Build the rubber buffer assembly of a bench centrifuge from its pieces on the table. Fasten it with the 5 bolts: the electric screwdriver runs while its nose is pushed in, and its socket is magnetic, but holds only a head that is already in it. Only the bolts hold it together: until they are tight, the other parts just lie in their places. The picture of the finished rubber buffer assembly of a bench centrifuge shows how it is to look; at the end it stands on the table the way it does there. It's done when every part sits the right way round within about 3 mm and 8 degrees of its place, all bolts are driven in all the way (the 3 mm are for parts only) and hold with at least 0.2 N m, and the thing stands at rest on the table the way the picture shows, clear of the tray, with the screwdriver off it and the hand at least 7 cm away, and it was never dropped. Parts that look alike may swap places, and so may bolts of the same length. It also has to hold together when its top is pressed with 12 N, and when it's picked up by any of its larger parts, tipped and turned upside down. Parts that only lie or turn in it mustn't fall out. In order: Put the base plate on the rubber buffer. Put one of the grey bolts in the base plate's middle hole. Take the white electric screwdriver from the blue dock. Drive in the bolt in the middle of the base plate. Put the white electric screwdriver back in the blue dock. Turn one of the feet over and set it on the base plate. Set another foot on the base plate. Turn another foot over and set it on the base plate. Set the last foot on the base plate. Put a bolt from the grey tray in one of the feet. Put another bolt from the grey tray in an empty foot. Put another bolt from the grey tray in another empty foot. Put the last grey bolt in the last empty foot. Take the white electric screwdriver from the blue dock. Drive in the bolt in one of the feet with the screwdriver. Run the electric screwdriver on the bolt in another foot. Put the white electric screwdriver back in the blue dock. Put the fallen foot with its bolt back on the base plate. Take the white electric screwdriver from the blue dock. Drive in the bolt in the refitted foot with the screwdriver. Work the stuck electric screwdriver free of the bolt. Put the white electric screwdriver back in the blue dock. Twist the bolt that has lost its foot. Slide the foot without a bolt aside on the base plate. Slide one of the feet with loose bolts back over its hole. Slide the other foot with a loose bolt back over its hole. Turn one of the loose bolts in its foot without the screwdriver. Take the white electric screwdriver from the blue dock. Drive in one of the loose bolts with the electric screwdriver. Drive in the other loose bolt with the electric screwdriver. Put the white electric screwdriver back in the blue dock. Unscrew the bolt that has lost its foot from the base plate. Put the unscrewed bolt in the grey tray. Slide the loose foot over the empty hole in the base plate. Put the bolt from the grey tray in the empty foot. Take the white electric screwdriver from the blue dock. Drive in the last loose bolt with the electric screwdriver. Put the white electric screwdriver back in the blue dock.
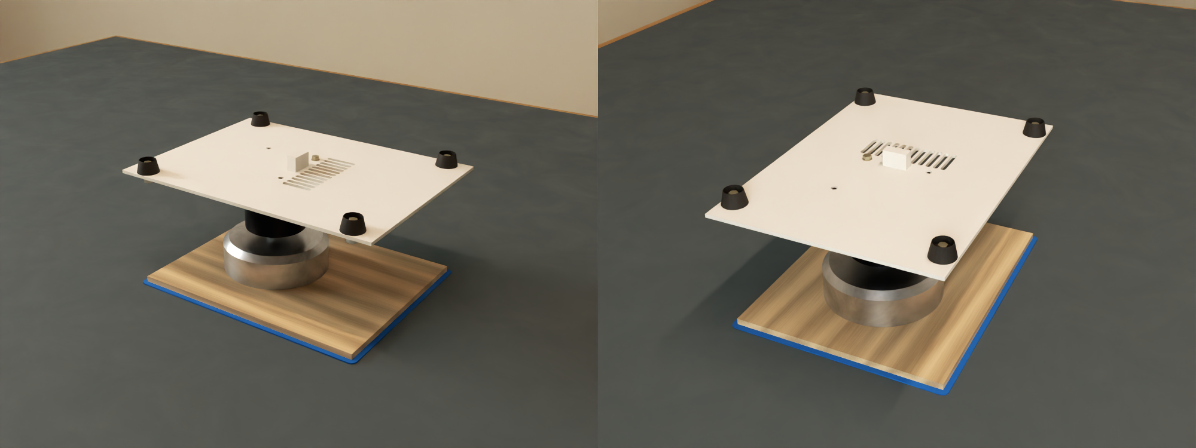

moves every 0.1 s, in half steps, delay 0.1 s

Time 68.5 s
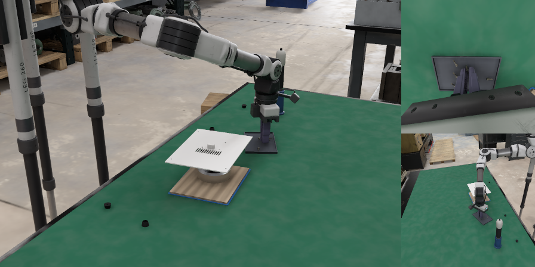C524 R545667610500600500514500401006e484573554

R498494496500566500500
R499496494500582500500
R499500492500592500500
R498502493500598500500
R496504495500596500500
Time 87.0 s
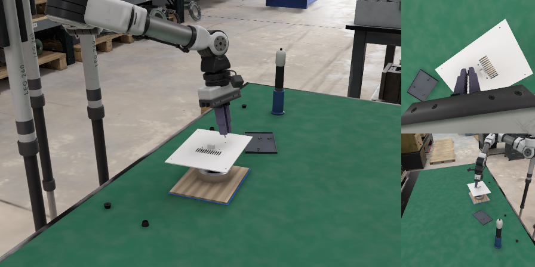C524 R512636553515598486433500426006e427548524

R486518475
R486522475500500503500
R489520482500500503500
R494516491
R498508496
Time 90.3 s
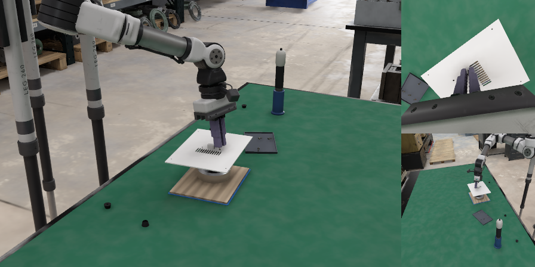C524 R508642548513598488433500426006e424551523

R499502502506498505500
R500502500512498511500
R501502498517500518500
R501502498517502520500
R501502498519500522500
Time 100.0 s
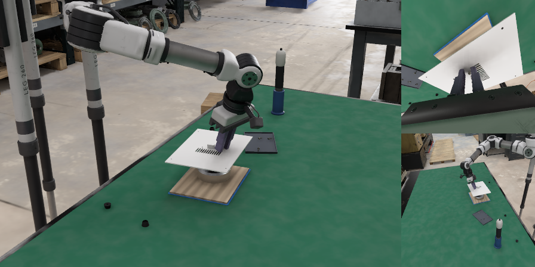C524 R510644548477595521433500426015e438561524

R503478502
R504466508500496497500
R506452519500492497500
R509438532498488499500
R515428546497484498506
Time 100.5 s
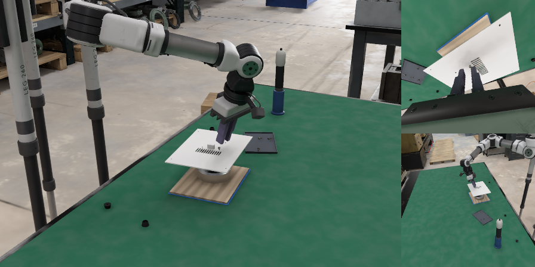C524 R510636550478595520436501423015e438556525

R523424562496478495500
R531424576496474495500
R539426587496470495500
R543434595496468495508
R542446600498468493500
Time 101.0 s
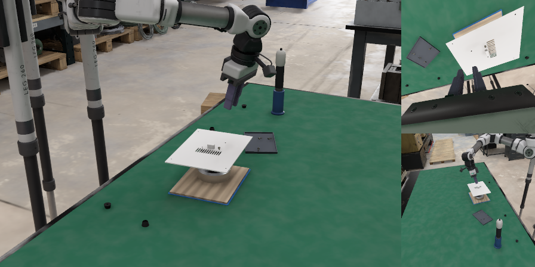C524 R518617568478597512453500412028e448545531

R542456600498470493500
R545460599499470494500
R546464602499470494507
R545470609498470493500
R544474611499470492500
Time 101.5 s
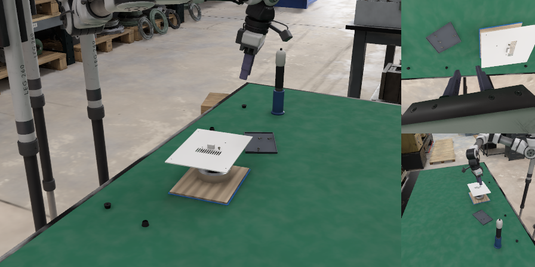C524 R528607593481598505479500402036e466541543

R545476607499468492500
R547478603500468493507
R548482606500470493500
R549484607502470491500
R552488607502470491500
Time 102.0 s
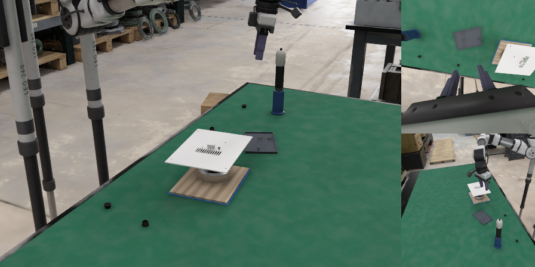C524 R539601617486599500503500400043e480540557

R552490607502470491508
R550496610502470491500
R545500609502468491500
R544504604503468492500
R544506604503470492509
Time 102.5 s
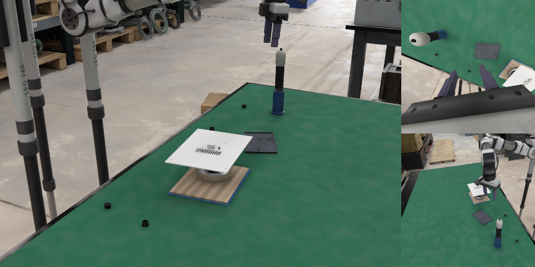C524 R552599647494600498532500405051e496543584

R543510605503472492500
R540514603503474492500
R535516587502478494500
R527514563502484497500
R521510541502492497500
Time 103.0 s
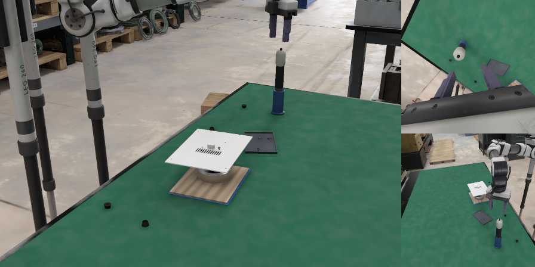C524 R562602671498600499552500415060e501548607

R515508524501496498500
hold
hold
hold
hold
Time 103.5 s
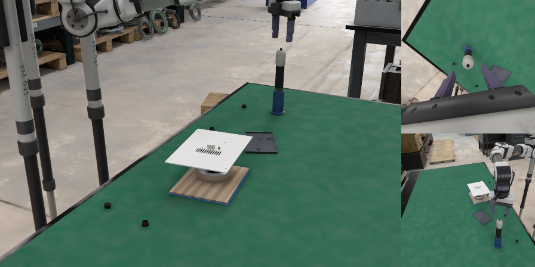C524 R564604676499600500555501416060e502550611

hold
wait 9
R500510500
R502522501501500498492
R502546501
R503568500
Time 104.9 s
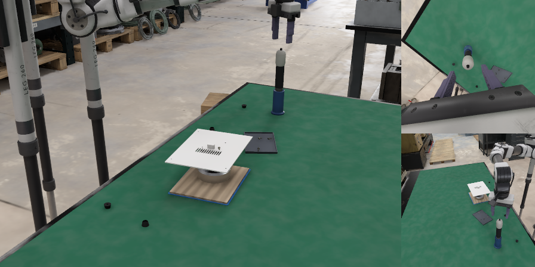C524 R564606676500600501555501416060e502551610

R501580498
R504578498
R502564497
R500546500
R499526502
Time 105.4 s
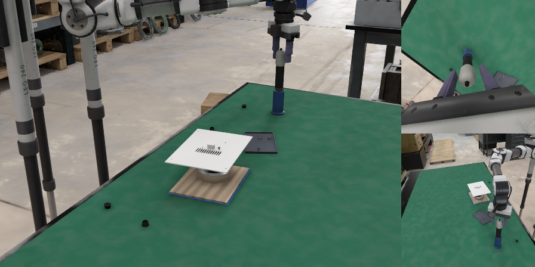C524 R565624675500600501555501416052e504560609

hold
R498502499
R498498499500500500460
R500498500500500500460
R500500500500500500460
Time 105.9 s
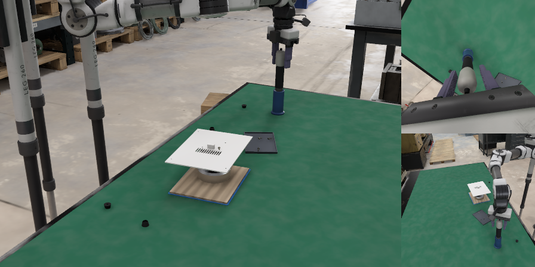C524 R564626676500600501555501416052e504560609

hold
hold
R500500500500500500461
hold
hold
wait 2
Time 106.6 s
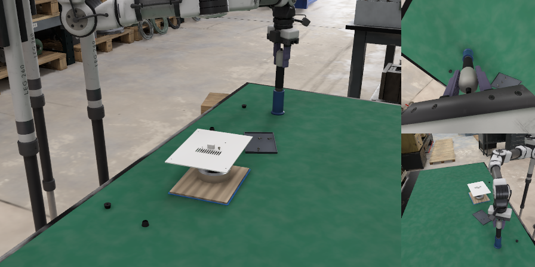C524 R564626676500600501555501416034e504560609

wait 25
R501498498
R500488500
R500474500
R497450500
R496428502
R496404502
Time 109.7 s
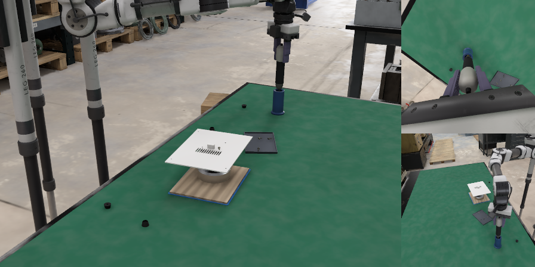C524 R564618676500600501555501416034e503556609

R497394500
R494392491
R491404476
R483424457
R472446441
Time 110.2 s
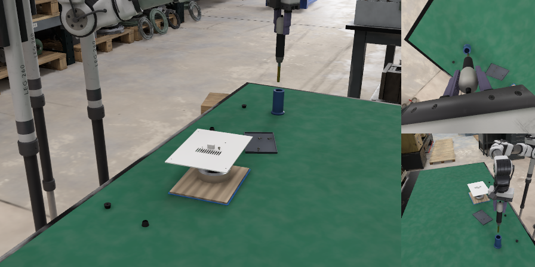C524 R562594671500600501555501416034e500544606

R465468421
R461484403
R456494392
R452498388499500502500
R450498387
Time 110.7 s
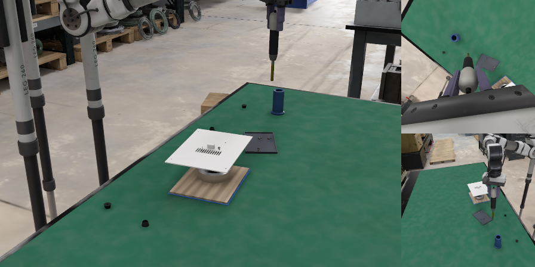C524 R552590648500600500555500416034e493539580

R450498387
R452500388
R452502391
R451502395
R449500399
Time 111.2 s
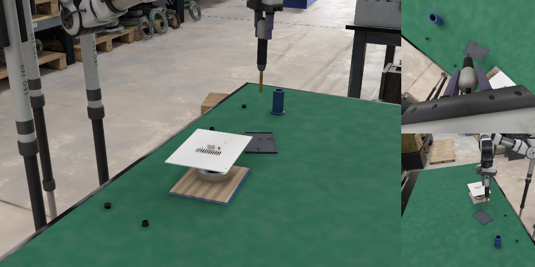C524 R540590621500600500555500416034e477537555

R444500398
R444502395
R447500395
R450498394
R451496393
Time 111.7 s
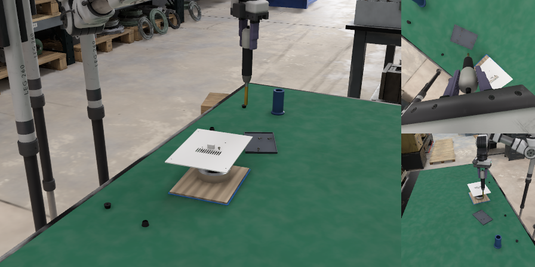C524 R527591595500600500555500416034e457538538

R450496390
R449496389e411520455
R449498389
R448502393
R449504399
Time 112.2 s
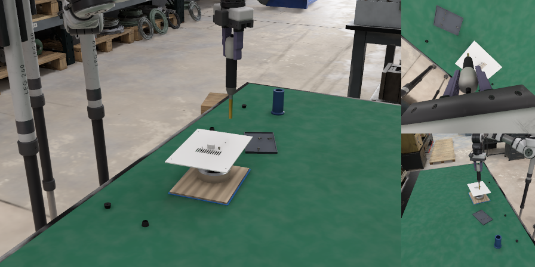C524 R514591567500600500555500416034e434543527

R455504411
R463500422
R478498443
R487498460
R494498481
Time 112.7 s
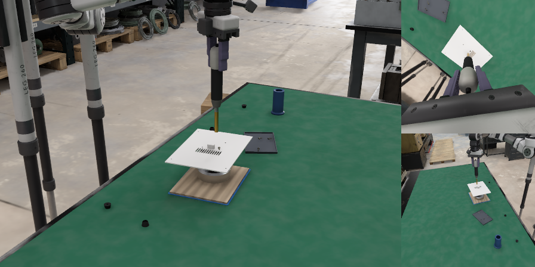C524 R507591550500600500555500416034e421546524

hold
R498498499
hold
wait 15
R502500501
R506510502
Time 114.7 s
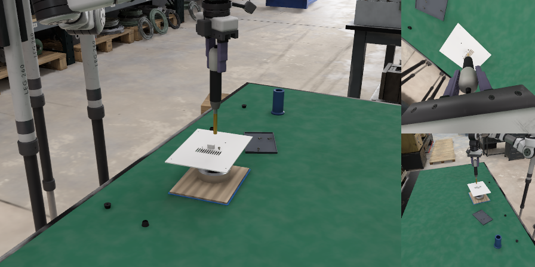C524 R506591549500600500555500416034e420546524

R510522503
R513534502
R512538504
R508530503
R503518502
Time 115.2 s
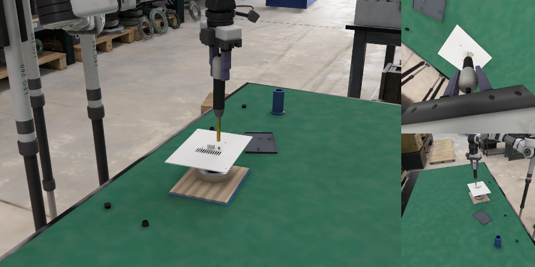C524 R509599549500600500555500416034e423549523

hold
hold
hold
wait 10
R498500499
R497500498
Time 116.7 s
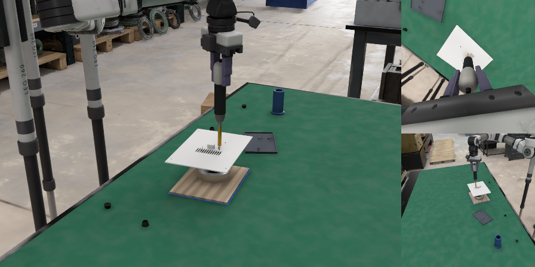C524 R509600549500600500555500416034e423550523

R497500498
R498500499
R500502500
R503504500
hold
